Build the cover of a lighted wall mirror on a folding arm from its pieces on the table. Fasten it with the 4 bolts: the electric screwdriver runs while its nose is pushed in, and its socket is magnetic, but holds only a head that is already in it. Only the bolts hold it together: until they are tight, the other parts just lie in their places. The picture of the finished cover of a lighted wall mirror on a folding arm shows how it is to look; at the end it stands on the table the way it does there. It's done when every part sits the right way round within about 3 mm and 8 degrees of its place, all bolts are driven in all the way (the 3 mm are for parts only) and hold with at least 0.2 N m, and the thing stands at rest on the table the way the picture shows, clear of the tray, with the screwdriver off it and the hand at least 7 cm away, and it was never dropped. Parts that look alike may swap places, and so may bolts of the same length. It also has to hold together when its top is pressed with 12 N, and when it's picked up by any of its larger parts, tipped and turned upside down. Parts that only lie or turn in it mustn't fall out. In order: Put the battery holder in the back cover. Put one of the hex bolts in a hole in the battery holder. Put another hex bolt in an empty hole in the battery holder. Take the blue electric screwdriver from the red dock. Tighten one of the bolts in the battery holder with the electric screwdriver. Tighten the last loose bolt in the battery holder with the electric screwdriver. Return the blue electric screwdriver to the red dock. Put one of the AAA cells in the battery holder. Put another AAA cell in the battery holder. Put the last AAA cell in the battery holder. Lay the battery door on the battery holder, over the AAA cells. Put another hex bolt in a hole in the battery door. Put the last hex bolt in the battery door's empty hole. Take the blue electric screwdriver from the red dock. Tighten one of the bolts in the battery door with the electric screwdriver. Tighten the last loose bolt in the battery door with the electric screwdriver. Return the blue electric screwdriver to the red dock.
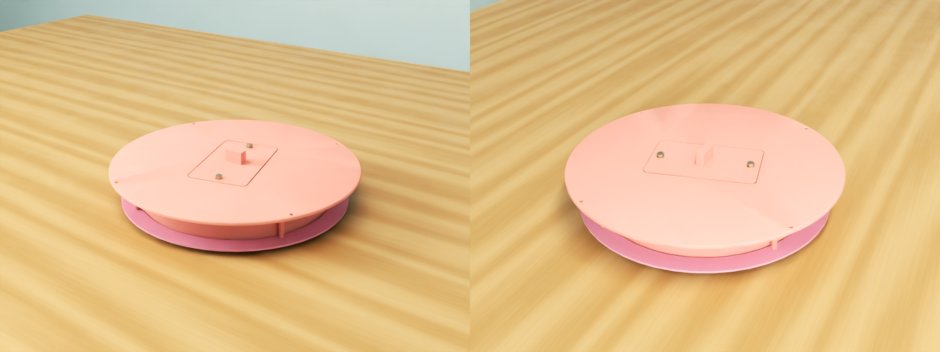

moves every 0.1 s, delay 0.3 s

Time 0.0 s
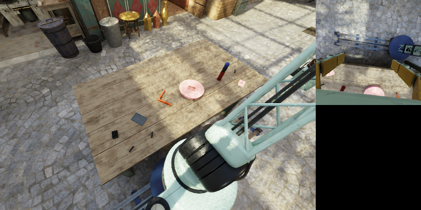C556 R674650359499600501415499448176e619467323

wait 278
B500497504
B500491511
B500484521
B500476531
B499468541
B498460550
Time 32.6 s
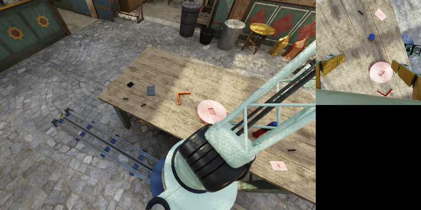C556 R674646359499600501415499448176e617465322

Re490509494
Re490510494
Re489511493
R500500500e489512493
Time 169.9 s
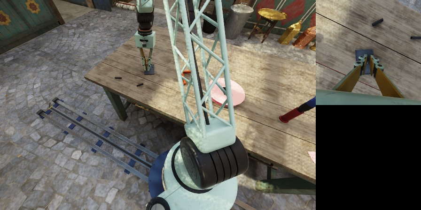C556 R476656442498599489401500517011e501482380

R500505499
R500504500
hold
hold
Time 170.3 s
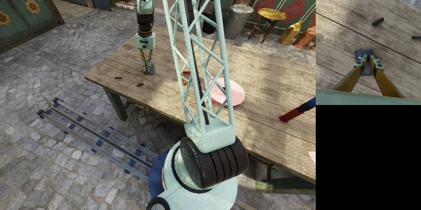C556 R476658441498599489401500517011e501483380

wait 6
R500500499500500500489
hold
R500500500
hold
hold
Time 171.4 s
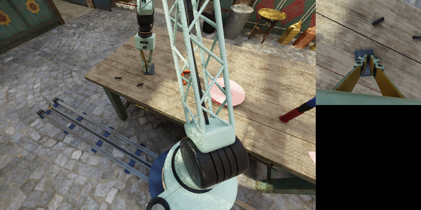C556 R476658441498599489401500517011e501483381

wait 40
R500499500
R500497500
R502494499
R506491497498500500500
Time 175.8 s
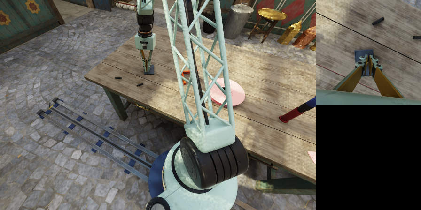C556 R476658441498599489401500517005e501483381

R512487495497500501500
R520484492494499501500
R528482489492498501500
R535484486489498501500
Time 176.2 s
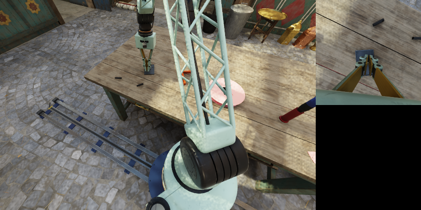C556 R477655441498599488401500517005e503481379

R542484483487498501500
R544486482487497502500
R545486481486497501500
R545488481486497500500
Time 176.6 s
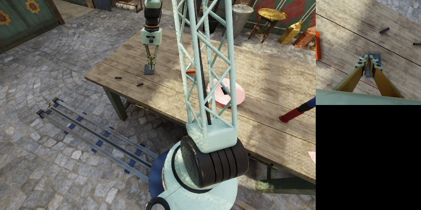C556 R490648436496597478401500515005e513478379

R545490481485497500500
R546491480485497500500
R547492480485496500500
R547491480486496500500
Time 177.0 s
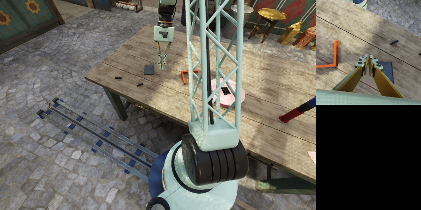C556 R510642427494591459401499511005e524479382

R547492479486496499500
R548494477485496499500
R548497478485496499500
R548498481485496499500
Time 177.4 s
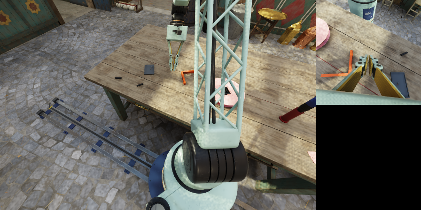C556 R527639420494584445400498507005e535483386

R547497481485496499500
R547498480486496499500
R547500480486496499500
R547501481486496499500
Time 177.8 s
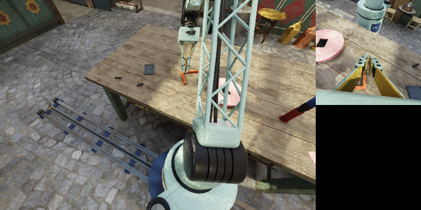C556 R549636411496570429400499504005e546490392

R547503481485495498500
R548504479486495498500
R548505479486495498500
R549505480486495499500
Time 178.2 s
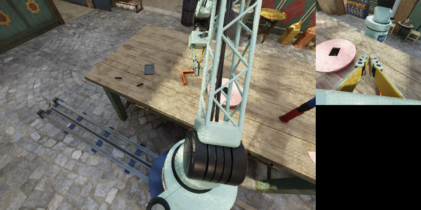C556 R566636404498559419400499501005e558499398

R548507481486495498500
R548510480486495498500
R546512481487495498500
R541513483488495498500
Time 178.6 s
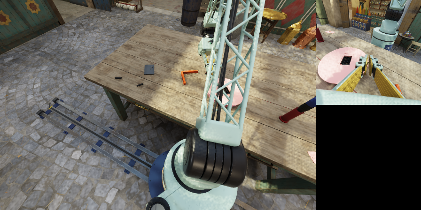C556 R586638396502543410400499497005e570510404

R534513486490495498500
R526512489492496499500
R518510493494496499500
R511508496
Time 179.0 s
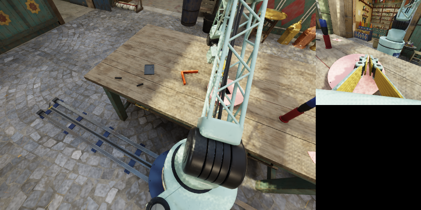C556 R604642388506527404400500494005e581523408

R505506499
R501503500500499500500
R500501500
hold
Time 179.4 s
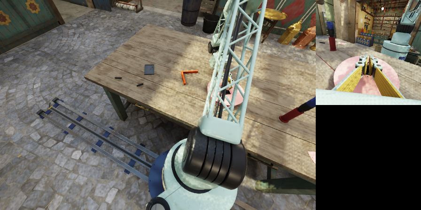C556 R611646386509520402400500490005e584530411

hold
hold
hold
hold
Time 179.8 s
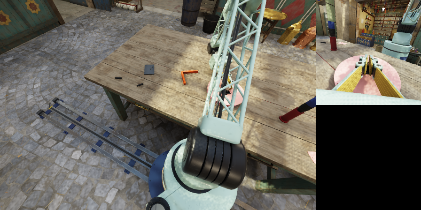C556 R611646386510520402401500490005e584530411

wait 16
R500502499
R500504499
R500507499
R500509500
R500510500
R500508500
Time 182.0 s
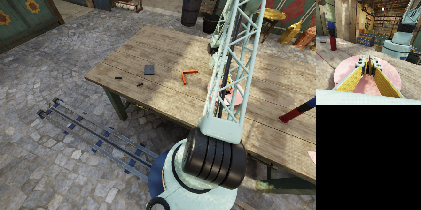C556 R611648386510520402401500490005e584531411

R501505499
R501503499501500500500
R500502500
R500502501
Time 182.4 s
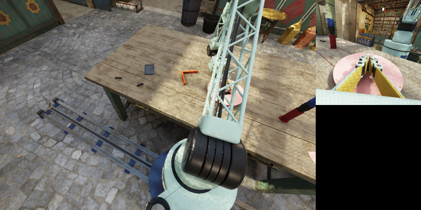C556 R611651385510519402400500490005e584534412

hold
hold
hold
hold
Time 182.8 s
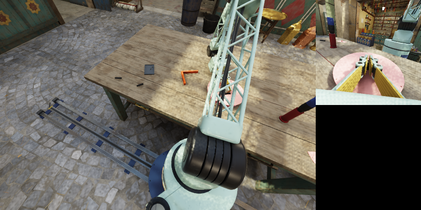C556 R611652385510520402400500490005e585534412

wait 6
R500500501500500500514
R500500501500500500507
hold
R500501500501500500500
hold
hold
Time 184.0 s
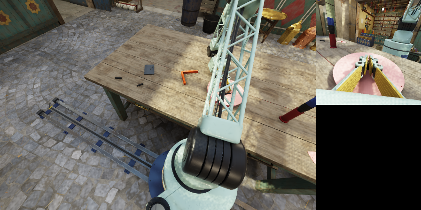C556 R611652386510519402400500490013e585534412

hold
hold
hold
hold
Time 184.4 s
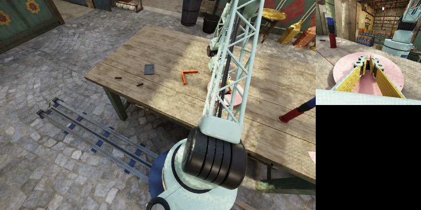C556 R611652385510520402400500490013e585534412

hold
hold
hold
hold
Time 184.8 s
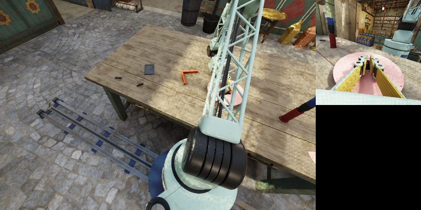C556 R611652386510520402400500490013e585534412

hold
hold
hold
hold
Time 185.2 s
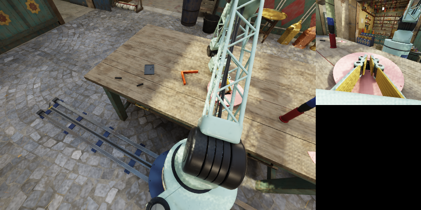C556 R611652386510520402400500490013e585534412

hold
hold
hold
hold
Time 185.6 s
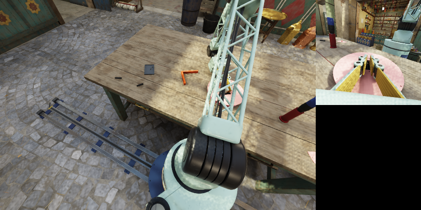C556 R611652386510520402400500490013e585534412

hold
hold
R500500500
R500497500
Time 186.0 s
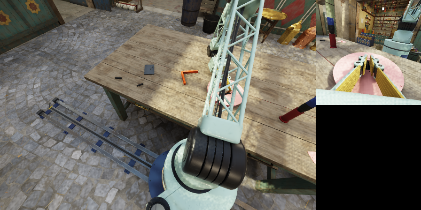C556 R611652386510520402400500490013e585534412

R500494500501500500504
R500491500503500500500
R500490501506500501500
R500489502511500501500
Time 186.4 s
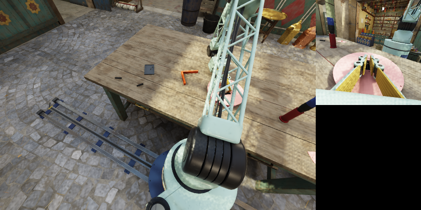C556 R611651385510520402400500490013e584533412

R500490502516500501503
R499491503521500502500
R499494505525500503503
R499494506527501503500
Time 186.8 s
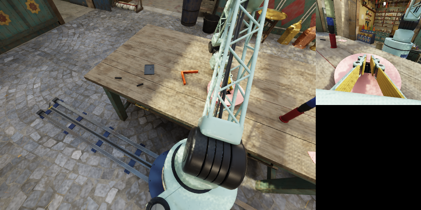C556 R611647386510530405401500490020e583520406

R500495506528501503504
R500496506529501503500
R500495506530500503500
R500495506530500503500
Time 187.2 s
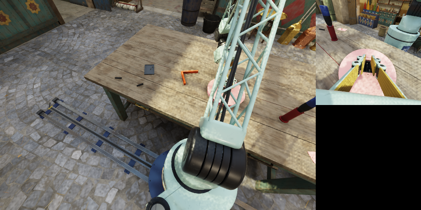C556 R611645388508563423401500490026e581496389

R500495506529501503500
R500495505527501503500
R500495505523501502504
R500496504518500502500
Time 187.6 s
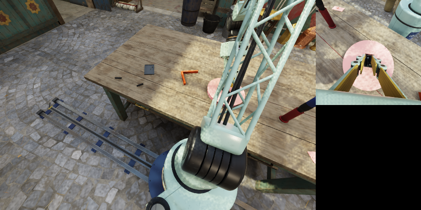C556 R611644390505588454401500490026e579473367

R500498502512500502500
R500499501507500501497
hold
R500499500
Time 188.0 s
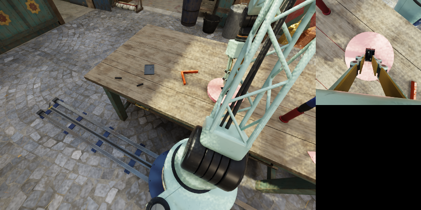C556 R610642391502597478401500490030e579463352

hold
hold
hold
hold
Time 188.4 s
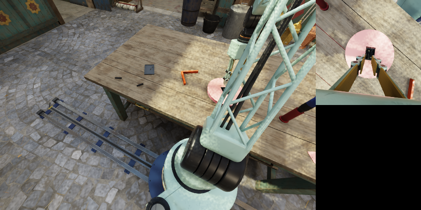C556 R610642391502598480401500490027e578462351

hold
hold
hold
hold
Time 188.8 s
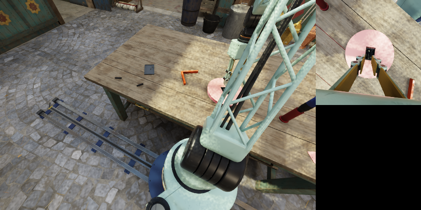C556 R610642391502598480401500490027e579462351

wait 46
R500498500
R500495499500500500505
R502491498
R504487497501499500504
R509482494501498501500
R515477489501497501503
R523474484502496500500
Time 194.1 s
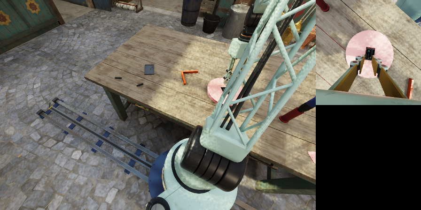C556 R611639391502598480401500489032e578460348

R528473479502495500509
R532474476502494500500
R535475475502493500505
R536476473502493500500
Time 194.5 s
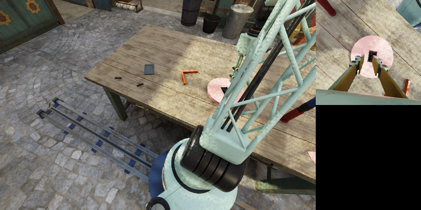C556 R618630386502599483401499485040e578454336

R537477473502493500505
R539478473502493500500
R539478472501493499504
R539481471501493499500
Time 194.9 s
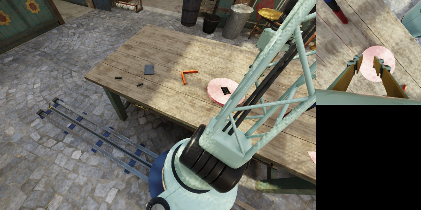C556 R633619375501599488403498475050e581449322

R539483471501493499505
R540486470501493500500
R539487470501493500500
R540489469502494500500
